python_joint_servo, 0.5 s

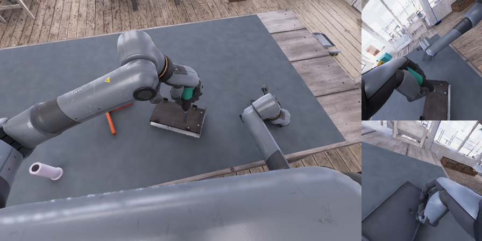R joints -10 21 -7 93 -20 -86 122, 417 -470 2, 23 -8 -97, -30 -95 0, 3, tips 18 33 107, 25 60 109, 6 44 75, -13 40 66. L joints 42 39 -53 131 56 -73 10, 407 -62 255, -1 -1 -100, -26 97 -1, 25, tips 17 -26 124, 25 -67 125, 6 -68 124, -14 -61 121. Torso joints 715. Base. Camera 113 -8 690, 45 -6 -89, -12 -99 0
right.servo_j([-0.171, 0.358, -0.120, 1.629, -0.348, -1.507, 2.121])
right.gripper.move(0.003)
right.move_thumb(0.018, 0.033, 0.107)
right.move_index(0.025, 0.060, 0.109)
right.move_middle(0.006, 0.044, 0.075)
right.move_ring(-0.013, 0.040, 0.066)
left.servo_j([0.727, 0.678, -0.917, 2.289, 0.975, -1.266, 0.174])
left.gripper.move(0.025)
left.move_thumb(0.017, -0.026, 0.124)
left.move_index(0.025, -0.067, 0.125)
left.move_middle(0.006, -0.068, 0.124)
left.move_ring(-0.014, -0.061, 0.121)
torso.move(0.715)
base.move(0.000, 0.000, 0.000)

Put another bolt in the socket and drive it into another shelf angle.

right.servo_j([-0.171, 0.358, -0.120, 1.628, -0.349, -1.506, 2.122])
right.gripper.move(0.000)
right.move_thumb(0.018, 0.038, 0.107)
right.move_index(0.025, 0.053, 0.109)
left.servo_j([0.729, 0.678, -0.916, 2.290, 0.976, -1.268, 0.175])
left.gripper.move(0.010)
left.move_thumb(0.022, -0.065, 0.108)
left.move_index(0.023, -0.043, 0.116)
left.move_middle(0.005, -0.054, 0.118)
